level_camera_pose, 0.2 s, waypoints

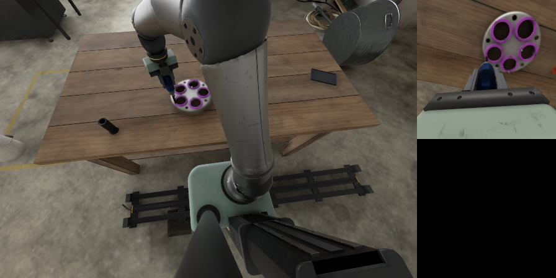R -174 453 464, 1 100 0, 89 -1 46, 33. Base. Camera 631, 0 91 40, 100 0 0
R457613366501600500589499546033 B500500500

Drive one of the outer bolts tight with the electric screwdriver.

R457614366501600500589499546023
